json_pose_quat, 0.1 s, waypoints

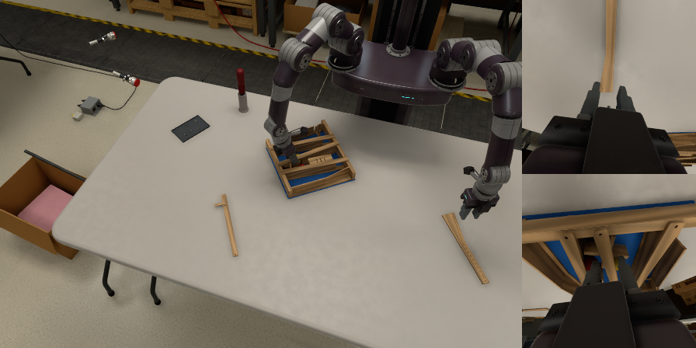R 332 -304 62, -23 25 -94, -74 -67 0, 33. L 464 349 135, -1 0 -100, 38 -93 0, 33. Base. Camera 1415 -19 1372, -58 -23 -78, -32 95 -4
{"right": {"position": [0.332, -0.304, 0.062], "rotation": [0.069, -0.902, 0.398, 0.156], "gripper": 0.033}, "left": {"position": [0.464, 0.349, 0.135], "rotation": [0.000, -0.981, -0.192, 0.003], "gripper": 0.033}, "base": [0.000, 0.000, 0.000]}

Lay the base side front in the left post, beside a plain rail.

{"right": {"position": [0.332, -0.304, 0.064]}, "left": {"position": [0.468, 0.352, 0.134], "rotation": [-0.001, -0.981, -0.196, 0.002]}}
